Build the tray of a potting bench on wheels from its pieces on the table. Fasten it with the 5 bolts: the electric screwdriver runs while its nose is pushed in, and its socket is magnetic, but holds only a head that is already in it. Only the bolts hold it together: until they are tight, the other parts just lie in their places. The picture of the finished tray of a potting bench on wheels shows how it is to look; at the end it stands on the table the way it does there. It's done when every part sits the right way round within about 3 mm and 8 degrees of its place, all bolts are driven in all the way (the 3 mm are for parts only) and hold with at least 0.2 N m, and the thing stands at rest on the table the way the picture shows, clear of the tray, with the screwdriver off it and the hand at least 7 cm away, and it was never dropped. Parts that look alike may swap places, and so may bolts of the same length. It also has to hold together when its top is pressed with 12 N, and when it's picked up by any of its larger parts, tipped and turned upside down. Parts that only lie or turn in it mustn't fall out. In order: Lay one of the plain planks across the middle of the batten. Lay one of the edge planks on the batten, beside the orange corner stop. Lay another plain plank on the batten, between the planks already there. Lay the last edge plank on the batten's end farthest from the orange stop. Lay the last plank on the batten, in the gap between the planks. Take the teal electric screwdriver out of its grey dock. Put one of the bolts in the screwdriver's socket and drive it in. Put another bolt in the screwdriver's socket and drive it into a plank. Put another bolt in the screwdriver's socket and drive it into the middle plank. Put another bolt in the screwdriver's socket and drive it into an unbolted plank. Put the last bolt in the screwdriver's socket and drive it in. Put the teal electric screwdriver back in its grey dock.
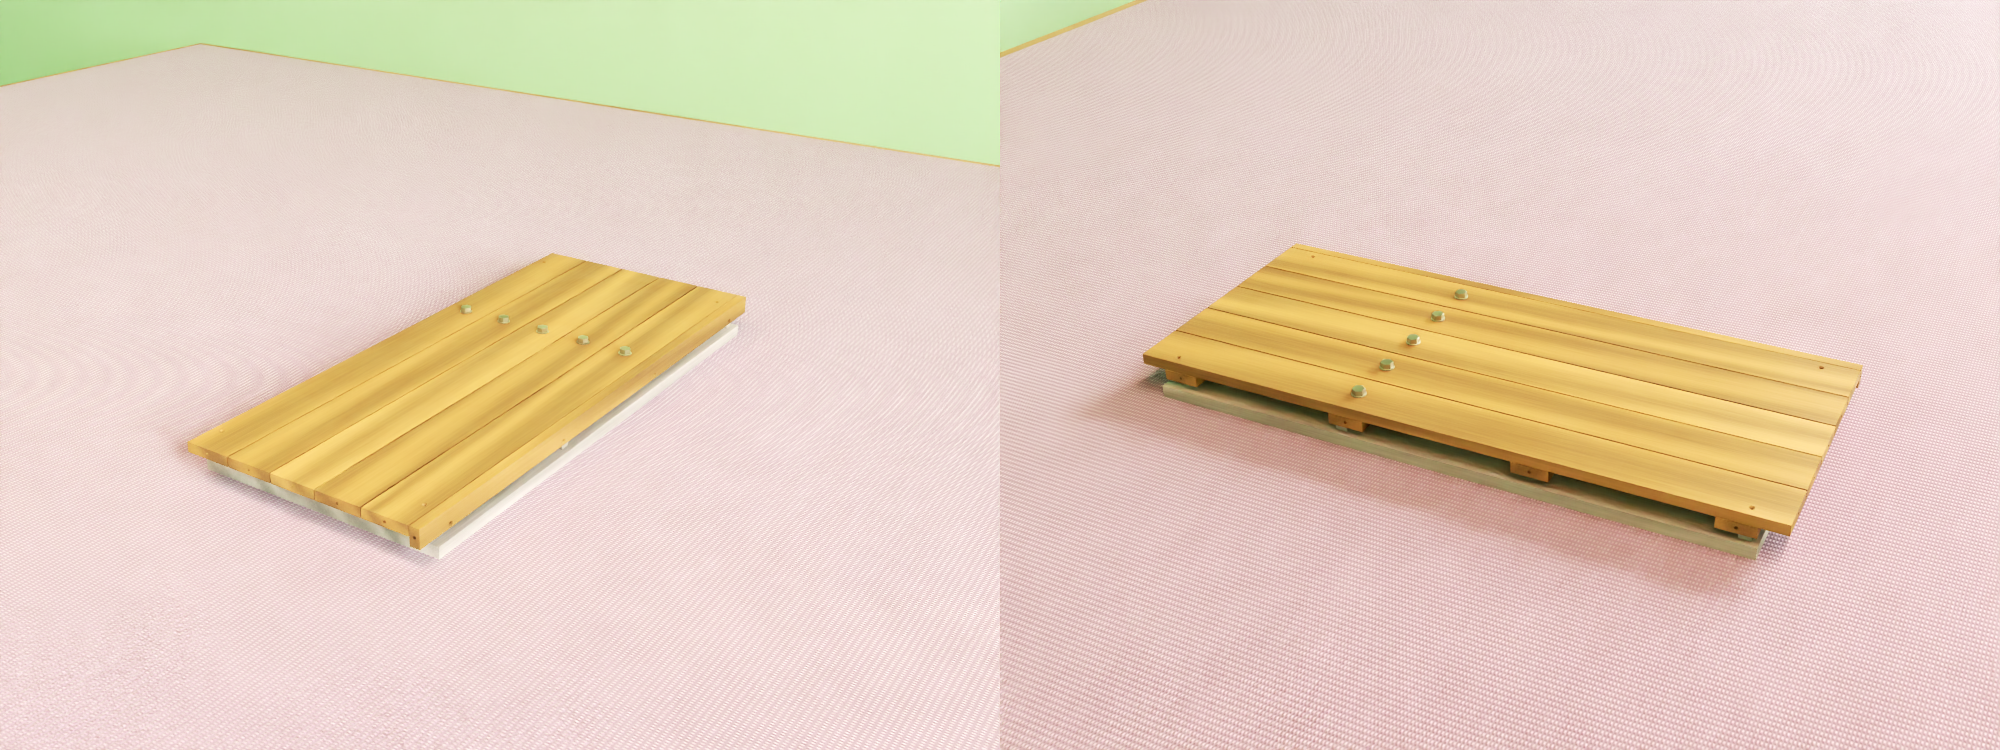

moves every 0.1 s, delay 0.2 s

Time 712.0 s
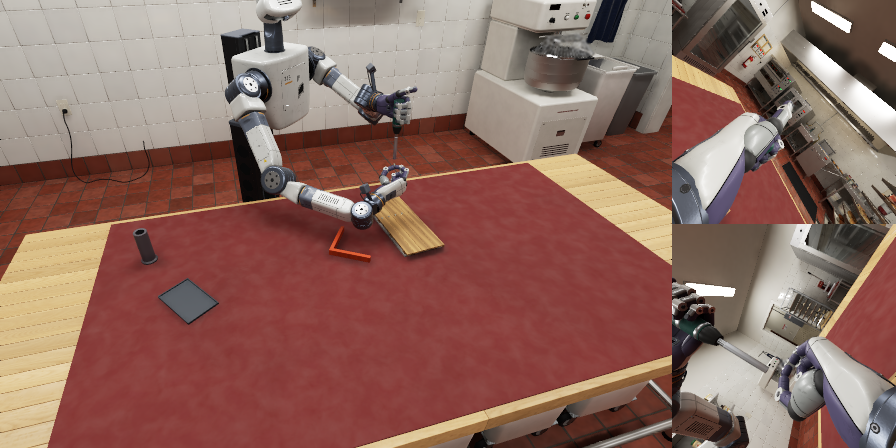C536 R544660555507468595598487488000t518541606i519554607m507545563r490543556l478542551e445672551 L540607537488497401401509511000t566405579i522456576m505459575r489461574l471455576e531651659

hold
hold
R500500500
Rt499503498
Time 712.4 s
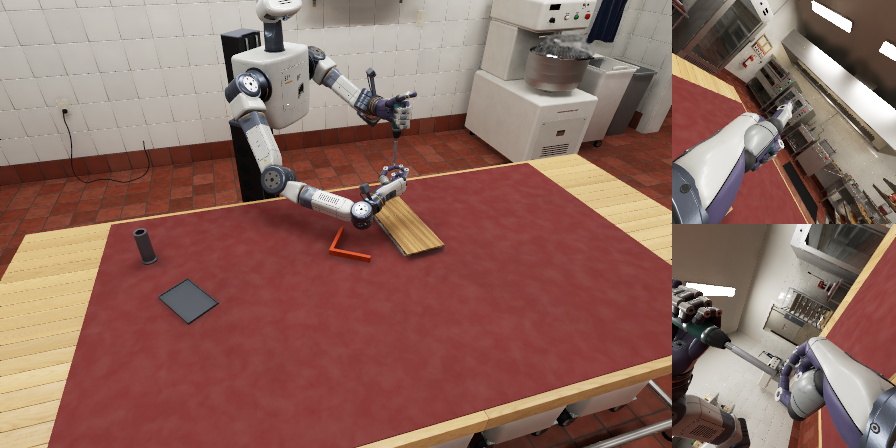C536 R543659555507468595598487489000t518541606i519554607m507545563r490543556l478542551e445672551 L540609537488497401401508511000t566405579i522456576m505459575r489461574l471455576e531653659

hold
hold
hold
hold
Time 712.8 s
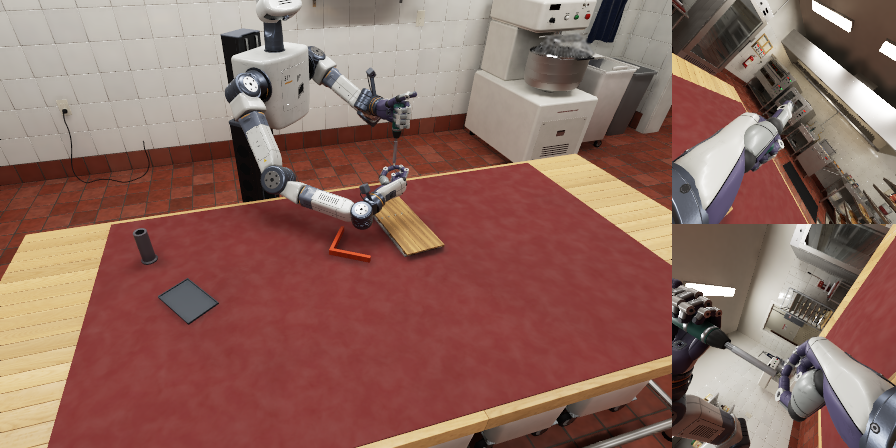C536 R544660555507468595598487489000t518541605i519554607m507545563r490543556l478542551e445672551 L540610537488497401401508511000t566405579i522456576m505459575r489461574l471455576e531653659

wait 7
Rt501503498
hold
hold
hold
hold
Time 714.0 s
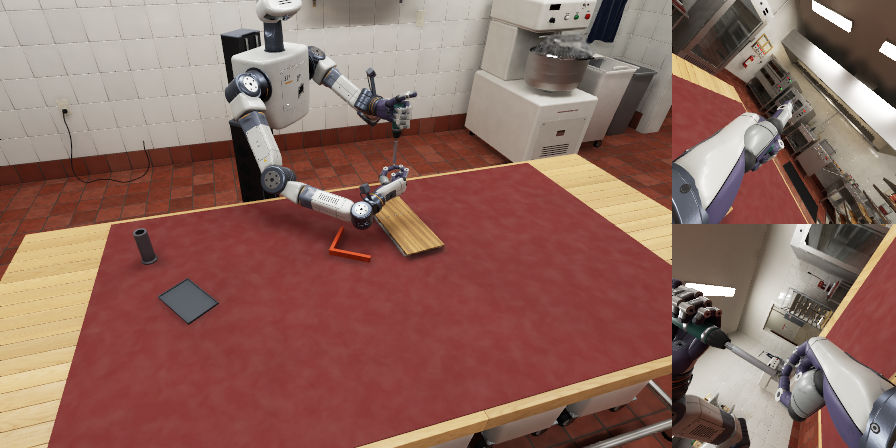C536 R544660555507468595598487489000t518541605i519554607m507545563r490543556l478542551e445672551 L540609537488497401401508511000t566405579i522456576m505459575r489461574l471455576e531653659

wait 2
R499499501
R499498501
hold
R500498500
R500498500
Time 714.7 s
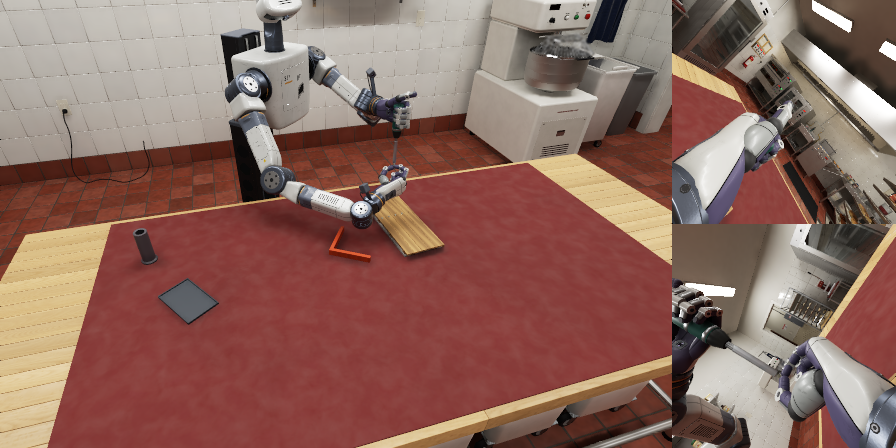C536 R543659555507468595598487488000t518540605i519553607m507545563r490543556l478542551e445672551 L540609537488497401401508511000t566405579i522456576m505459575r489461574l471455576e531653659

hold
R500499501
R500499501
R501499501
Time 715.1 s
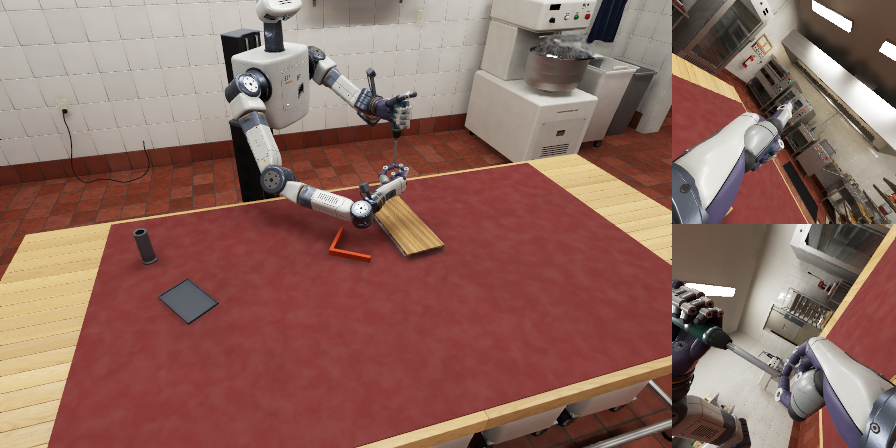C536 R543659555507468595598487488000t518540605i519553607m507545563r490543556l478542551e445672550 L540609537488497401401508511000t566405579i522456576m505459575r489461574l471455576e531653659

hold
R502499501
hold
R501499501
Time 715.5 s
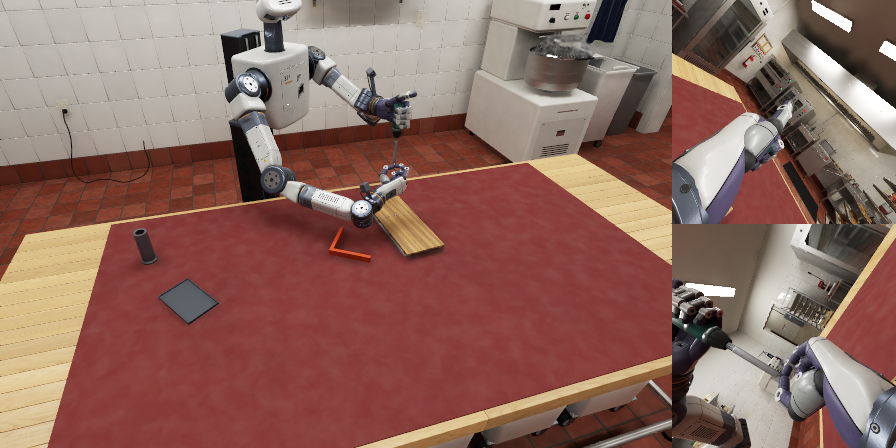C536 R544659555507468595598487488000t518540605i519553607m507545563r490543556l478542551e445672551 L540609537488498401401509512000t566405579i522456576m505459575r489461574l471455576e531653659

R500499500498500502500 L499500501500499500500
R500499500497500504500
R499499499495500505500
R498498499495500506500
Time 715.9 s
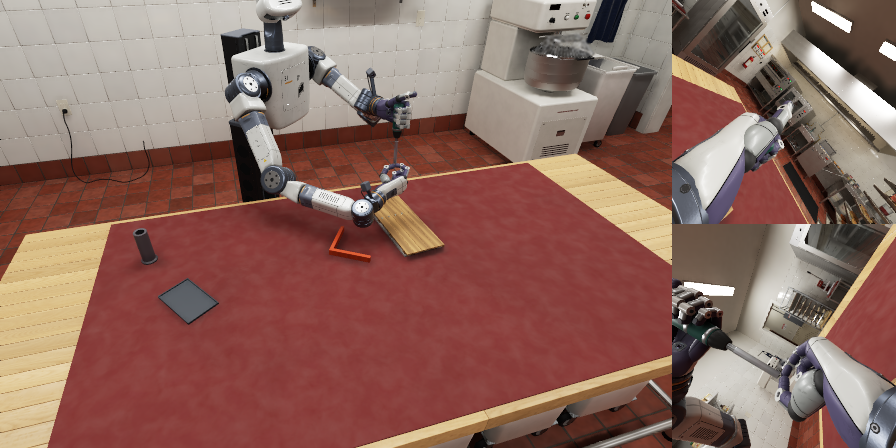C536 R544658555507470595599488489000t518540605i519553607m507545563r490543556l478542551e445672550 L540610537489497401401509511000t566405579i522456576m505459575r489461574l471455576e531653659

R498498499495500506500
R499498499
R499499499498500502500
R499501500499500501500
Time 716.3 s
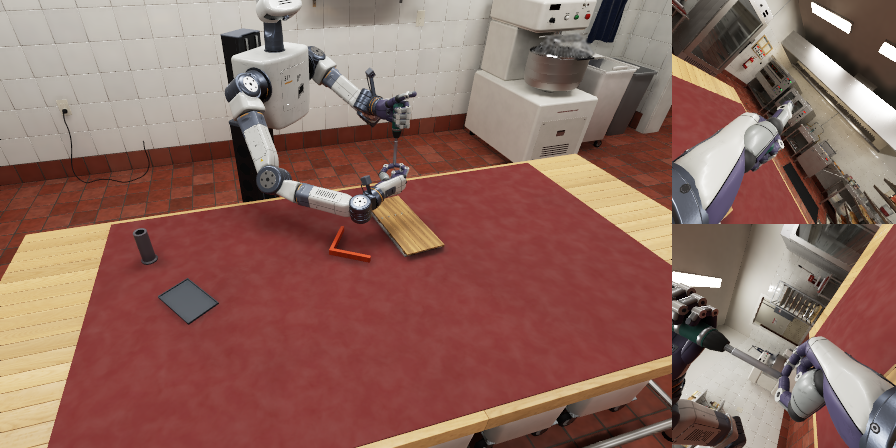C536 R544658555509476597599495489000t518540605i519553607m507545563r490543556l478542551e442670547 L540609537489497401401509511000t566405579i522456576m505459575r489461574l471455576e531653659

R499502500
R499503500
R500503500 L500499500
R500503500 Li501500496
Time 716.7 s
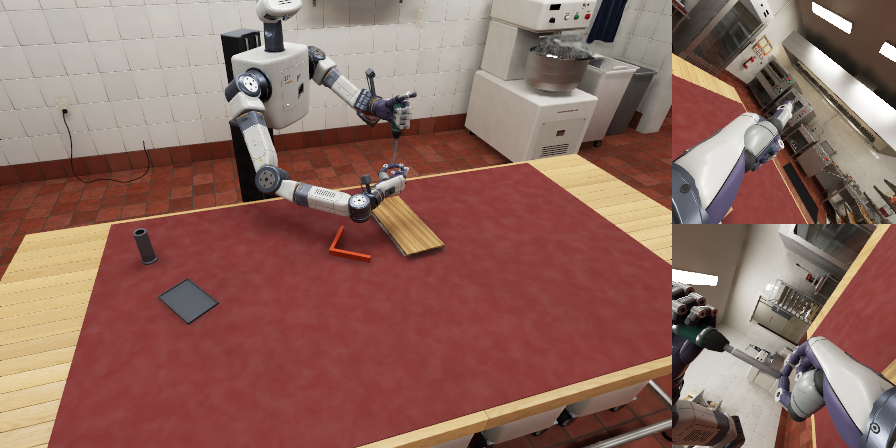C536 R543658555510477597599496489000t518540605i519553607m507545563r490543556l478542551e441670547 L540610537489497401401509511000t566405579i522456576m505459575r489461574l471455576e530653659

hold
hold
hold
hold
hold
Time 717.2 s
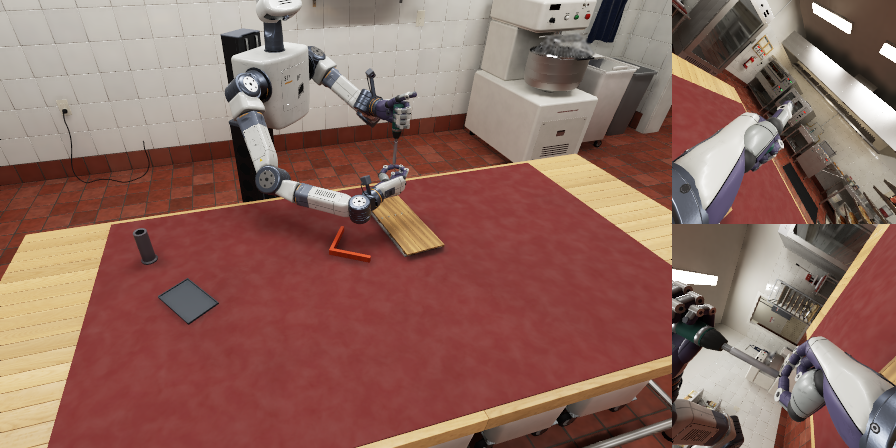C536 R543659555510477597599496489000t518540605i519553607m507545563r490543556l478542551e441670547 L540610537489497401401509511000t566405579i522456576m505459575r489461574l471455576e530653659

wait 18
Rt500503499i501497499
R500501500t500501500i500499500
R500502499t500498500i500502500
R499503496t500496500i499504500
R499503491t500493500i499507500m500500501r500500501l500500501
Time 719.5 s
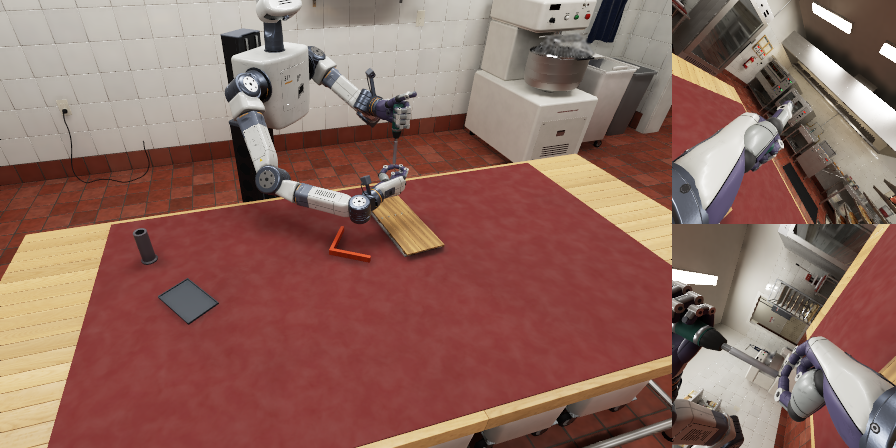C536 R543659555510477597599496489000t518540606i519553607m507545563r490543556l478542551e441670547 L540610537489497401401509511000t566405579i522456576m505459575r489461574l471455576e530653659

R498504485t500494501i499506501m500499505r500500503l500499504
R498504480t499496501i499505501m500499506r500497505l500499503 L500501500
R497505476497501502500m500500506r500498506l501498505 L501506498501501500500
R497506473494502504500i500501500m500500506r500499503l500499503 L503514497501502500500
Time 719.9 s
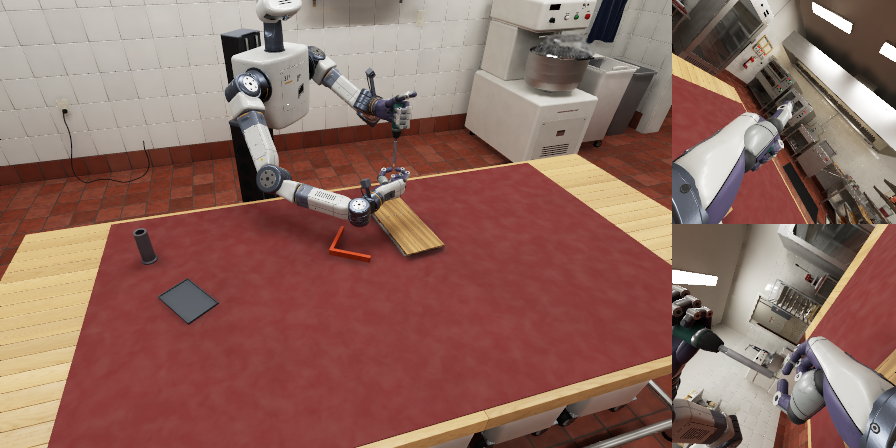C536 R543661552510477597599496489003t518534606i518560607m507544564r490542557l478541552e442669546 L540610537489497401401509511000t566405579i522456576m505459575r489461574l471455576e530653659

R496507470491504507500t500499500m500500505r500500502l500500503 L506522496500506500500e502506509
R497508469489505509500r500500502l500500502 L508528495500509500500
R498510471487505511500m499500502r500499503 L511532494500514500500e508501516
R499513475486505512500r500500502l501500501 L511534493500517500500e511496515
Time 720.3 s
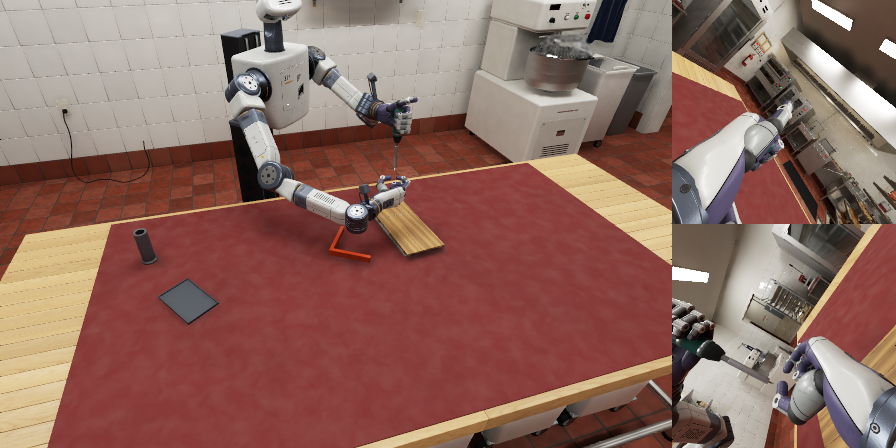C536 R542663543512482598599499488005t517533606i518562608m507544571r490540562l478540556e444664543 L541613536487498401401508512000t566405579i522456576m505459575r489461574l471455576e530655660

R500518480486506513500r500500502l501500501 L512534494500519501500
R501521485487506513500 L512533495500519501500
R503523491487506513500l500499501 L512532494499519501500
R505525494488505512500 L512533494500517500500
